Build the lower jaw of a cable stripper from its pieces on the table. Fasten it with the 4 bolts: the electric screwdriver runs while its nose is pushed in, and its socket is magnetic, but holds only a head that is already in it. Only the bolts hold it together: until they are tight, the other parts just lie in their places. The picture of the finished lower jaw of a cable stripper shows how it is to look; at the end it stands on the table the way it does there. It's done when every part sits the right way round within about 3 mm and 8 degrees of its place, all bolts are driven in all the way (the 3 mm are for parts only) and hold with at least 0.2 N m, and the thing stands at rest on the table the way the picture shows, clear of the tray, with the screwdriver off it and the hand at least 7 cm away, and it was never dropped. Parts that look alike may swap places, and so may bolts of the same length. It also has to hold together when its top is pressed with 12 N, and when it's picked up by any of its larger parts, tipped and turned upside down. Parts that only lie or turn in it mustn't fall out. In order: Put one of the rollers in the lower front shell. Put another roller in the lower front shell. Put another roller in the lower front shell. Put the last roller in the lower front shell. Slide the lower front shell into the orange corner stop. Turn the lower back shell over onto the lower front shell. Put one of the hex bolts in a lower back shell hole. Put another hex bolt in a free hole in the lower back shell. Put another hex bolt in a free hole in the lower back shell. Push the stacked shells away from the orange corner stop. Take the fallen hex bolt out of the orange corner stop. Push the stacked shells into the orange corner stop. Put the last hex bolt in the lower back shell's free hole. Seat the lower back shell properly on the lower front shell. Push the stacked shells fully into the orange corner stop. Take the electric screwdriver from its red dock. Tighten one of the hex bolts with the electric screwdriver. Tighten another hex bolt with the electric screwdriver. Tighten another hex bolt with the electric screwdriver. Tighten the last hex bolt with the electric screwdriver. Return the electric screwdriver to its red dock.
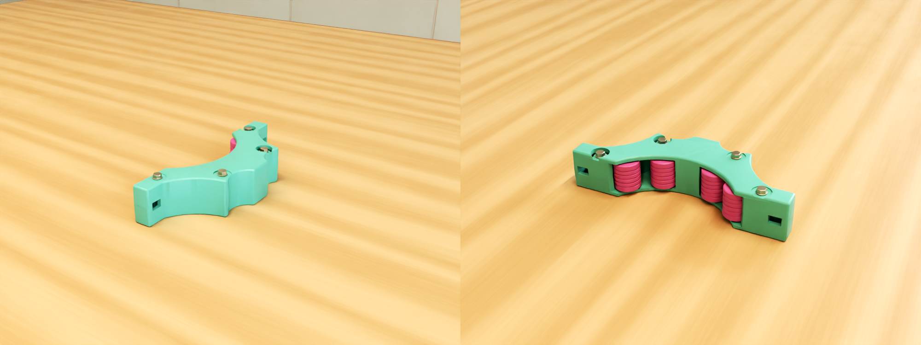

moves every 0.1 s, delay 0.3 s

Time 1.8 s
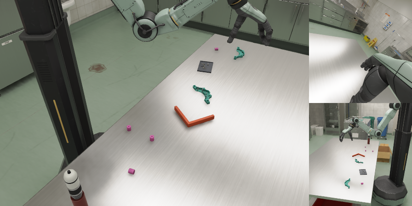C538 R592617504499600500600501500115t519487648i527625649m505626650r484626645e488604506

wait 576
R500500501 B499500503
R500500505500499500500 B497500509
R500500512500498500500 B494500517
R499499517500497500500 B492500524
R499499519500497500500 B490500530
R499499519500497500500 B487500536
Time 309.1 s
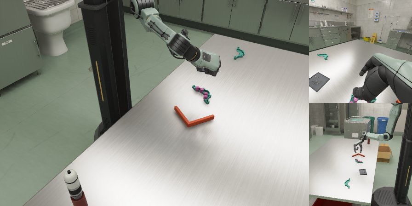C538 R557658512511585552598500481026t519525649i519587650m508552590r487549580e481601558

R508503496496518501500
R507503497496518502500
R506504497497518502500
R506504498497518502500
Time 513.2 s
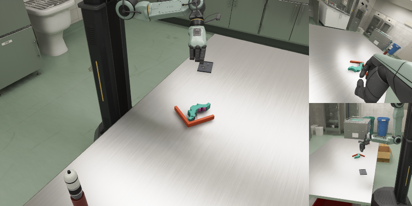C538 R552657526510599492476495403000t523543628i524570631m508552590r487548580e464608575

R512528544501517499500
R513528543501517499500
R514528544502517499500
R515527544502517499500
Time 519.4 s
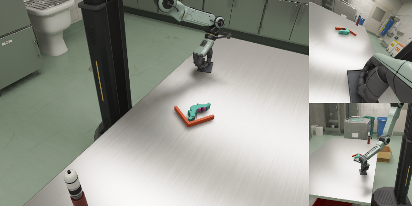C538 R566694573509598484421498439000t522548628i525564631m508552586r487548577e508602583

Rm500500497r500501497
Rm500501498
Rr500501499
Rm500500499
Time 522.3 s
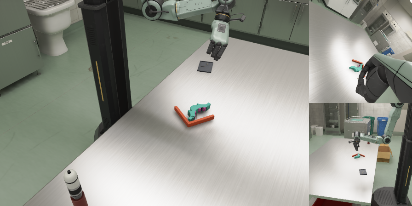C538 R565645517475597502491500400000t522548629i525564631m508552586r487549576e496606567

R500494493
hold
hold
hold
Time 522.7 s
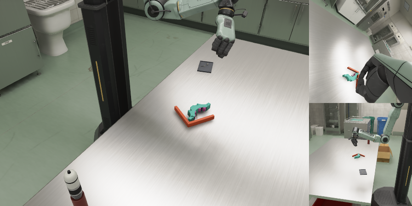C538 R565638507469595499504500400000t522548629i525564631m508552586r487549576e498605565

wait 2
R500502500
R500506500
R500511500e499510500
R500516500e500519500
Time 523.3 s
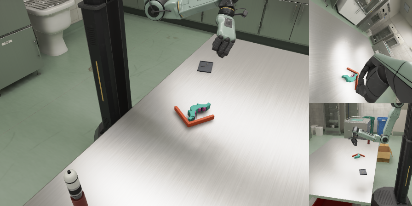C538 R565638507469595498504500400000t522548629i525564631m508552586r487549576e498605565

R500521500e500524500
R500525500e500526500
R500529500e500530500
R500531500e501534500
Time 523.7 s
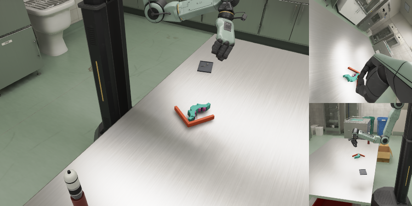C538 R565643507469595498504500400000t522548629i525564631m508552586r487549576e498609565

R500533500e501540500
R500535500e502545499
R500535500e503551499
R500534500e504556499
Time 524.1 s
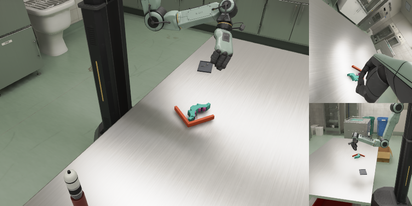C538 R565655507469595498504500400000t522548629i525564631m508552586r487549576e497619565

R500532500e505559498
R500530500e506562498
R500526500e507563498
R500522500e507562498
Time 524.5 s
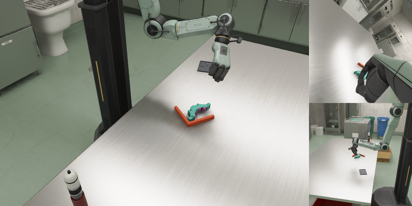C538 R565673507469595499504500400000t522548629i525564631m508552586r487549576e496632566

R500518500e508558498
R500513500e508553497
R500507500e508544498
Re507535498
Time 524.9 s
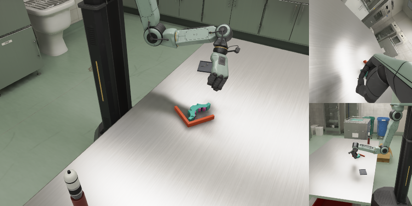C538 R565684507469595498504500400000t522548629i525564631m508552586r487549576e496642566

Re506525498
hold
hold
hold
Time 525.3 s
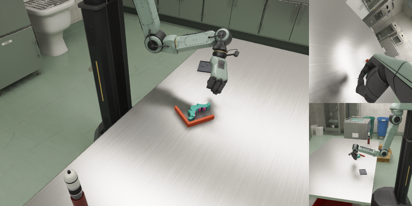C538 R565687507469595498504499400000t522548629i525564631m508552586r487549576e497652565

hold
hold
R498499497500500502500
R496497493500501505500
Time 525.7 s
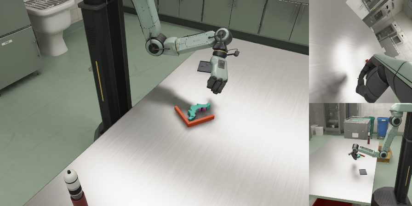C538 R565686507469595498504500400000t522548629i525564631m508552586r487549576e498652565

R493495487500502508500
R489493481499503512500
R486491476499503515500
R484491474500504517500
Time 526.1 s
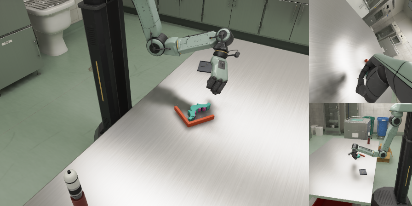C538 R563685504462593499502500400000t522548629i525564631m508552586r487549576e500651564

R482493471500505517500
R481495470500504518500
R482496470501504518500
R483497471501504518500
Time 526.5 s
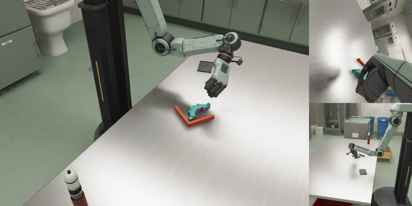C538 R556681495444583501497499400000t522548629i525564631m508552586r487549576e507649559

R483499472500504518500
R482502472501504517500
R482503472501504516500
R483504473501504516500
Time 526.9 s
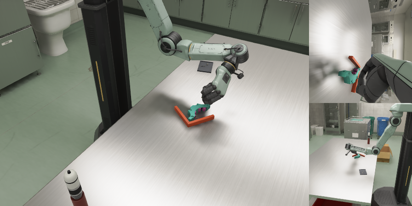C538 R546679480421561508489499401000t522548629i525564631m508552586r487549576e516643549

R485506476502503514500
R488507480502502512500
R490508484501502509500
R494508489500501505500
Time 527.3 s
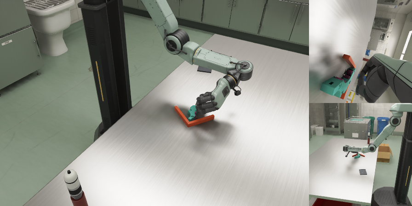C538 R538680468410540515483498401000t522548629i525564631m508552586r487549576e524636539

R496507494500500503500
R499505498
R500503500
hold
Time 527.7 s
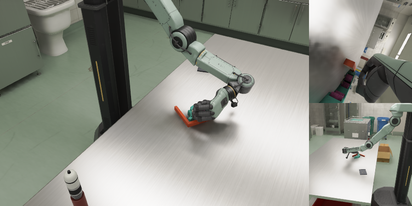C538 R534683463406530517481497402000t522548629i525564631m508552586r487549576e529629532

hold
hold
hold
hold
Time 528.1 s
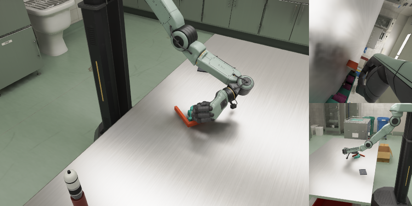C538 R534684463406530517481497402000t522548629i525564631m508552586r487549576e529628532

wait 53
R501503500502498501500
R502505499504497501500
R502504499504497501500
hold
hold
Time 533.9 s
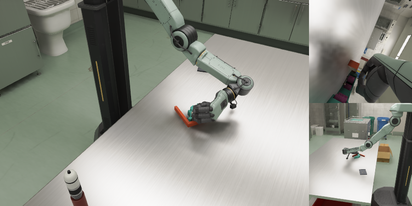C538 R535685463405529516484500401000t522548629i525564631m508552586r487549576e530628532

hold
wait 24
R500500500500500499500
R499500500500500498500
hold
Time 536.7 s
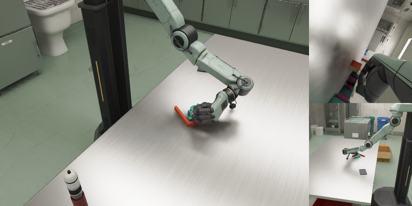C538 R535685463405528515485502401000t522548629i525564631m508552586r487549576e530628532

hold
hold
hold
hold
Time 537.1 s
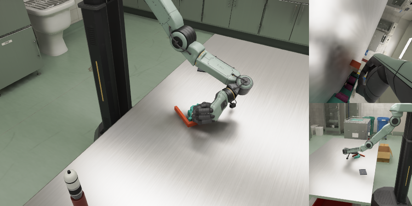C538 R535685463406530515485502401000t522548629i525564631m508552586r487549576e528629532

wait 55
R500501500
hold
hold
hold
hold
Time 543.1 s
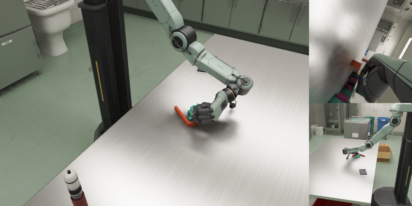C538 R535686463406530515485502401000t522548629i525564631m508552586r487549576e528629532

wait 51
Rt500501500i500499500
Rt500499500i500501500
hold
Rt500498500i500502500
Rt500497500i499504500m500500501r500500501
Rt500494500i499506500m500500502r500500502
Rt500491500i499509500r500500502
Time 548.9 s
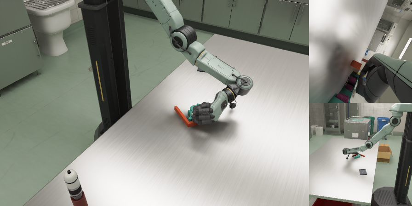C538 R535686463406530515485502401000t522547629i525565631m508553586r487549576e528629532

Rt500489501i499510499m499500502r500500502
Rt500489500i499510499
Rt501491499i499510500m500500501
Rt500491499i498510500
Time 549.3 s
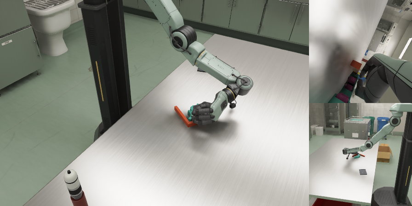C538 R535686463406530515485502401004t522539629i524573631m508553588r487549578e528629532

Rt500493500i499507500
hold
hold
hold
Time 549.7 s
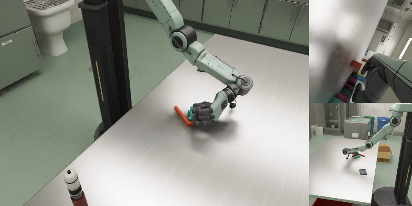C538 R535686463406530515485502401021t522528628i522585630m508553589r487549579e528629532

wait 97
R500499501
R500497501
R500494503500499499500
R502490507500497497500
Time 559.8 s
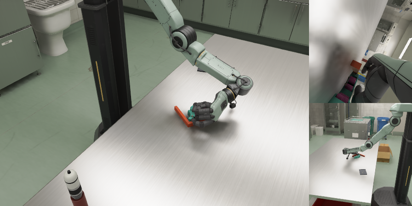C538 R535685463406530515485502401027t522524629i522588630m508553589r487549579e528629532

R503488511499495496500t500501500i500499500
R504487514499494496500t500505500i500495500
R504488517500493495500t500508500i501492500
R504489518500493494500t500510500i501490500
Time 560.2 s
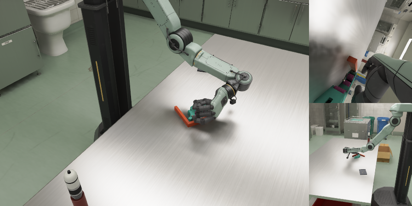C538 R536682466407534511490502401027t522524629i522588630m508553589r487549579e523636539

R505489521500492494500t500509500i501490500
R506487525500490493500t500506500i501495500
R507486528500489492500t500505500i501495500
R508485531500489491500i500499500
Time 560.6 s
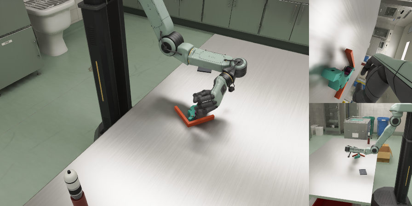C538 R538677473410543500502503400011t522535629i523577631m508553589r487549579e513644549

R509485531501488491500t500497499i500495499m500500499r500500499
R508486527502489492500t501503497i502490496m500500496r500500497
R506489522502492493500t502510494i503485493r500500496
R504493515502495495500t501513494i502488494m500500496r500500496
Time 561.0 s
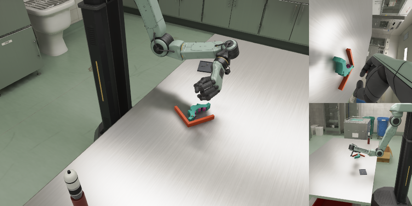C538 R542671486418555483521501402004t522539629i524573630m508553589r487549579e503650560

R502496508501497497500t499499503i498508504m500500503r500499503
R501498503m500499504
Rr500500504
Rm500500502
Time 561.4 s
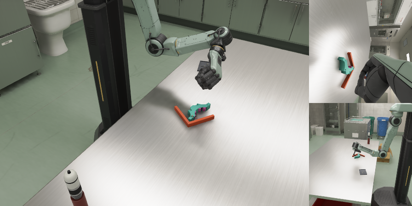C538 R544667493425562477530501405000t523546624i526561625m508553585r487549575e498652564

hold
hold
hold
R500505500e500504500
R500512500e500512500
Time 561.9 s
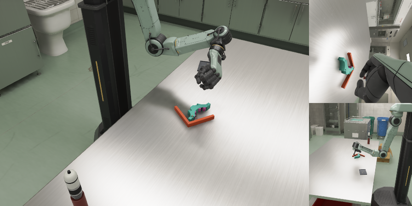C538 R544667493425563477530501405001t522542629i524571630m508552590r487548580e498652564

R500520500e500521500
R500524500e500526500
R500526500e500528500
R500524500e501527500
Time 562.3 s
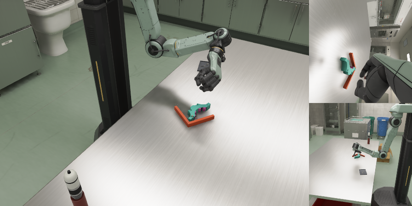C538 R544673493425563477530501405001t522542629i524571630m508552590r487548580e498657564

R500519500e501524500
R500511500e501516500
hold
hold
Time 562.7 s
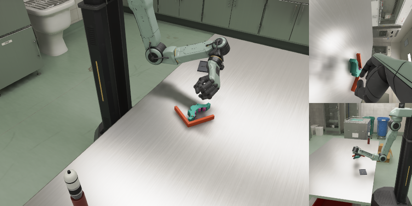C538 R544682493425562477530501405001t522542629i524571630m508552590r487548580e497665564

hold
hold
hold
hold
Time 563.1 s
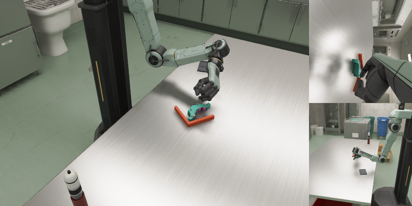C538 R544684493425563477530501405001t522542629i524571630m508552590r487548580e498669564

R500500501500499500500
R503500504501498499500
R506501508501496497500
R511500514502493495500
R515500520503490493500
R518500526504488491500
